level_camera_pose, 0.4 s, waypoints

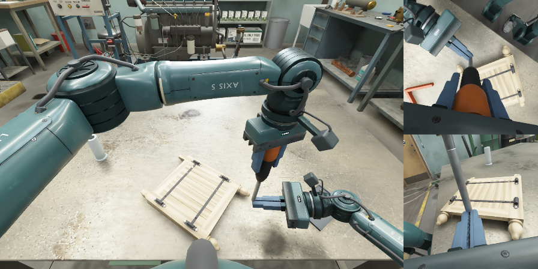R 155 487 268, -96 24 17, 18 0 98, 2. L 143 323 272, 1 100 -2, -94 0 -33, 37. Base. Head 0 41. Camera 584, 0 66 75, 100 0 0
R539622317404524517518500598002 L536581318501600498406500467037 B500500500 E500500

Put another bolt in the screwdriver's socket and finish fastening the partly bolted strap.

R539622317404524518518500598009 L536580318501600497406500467027
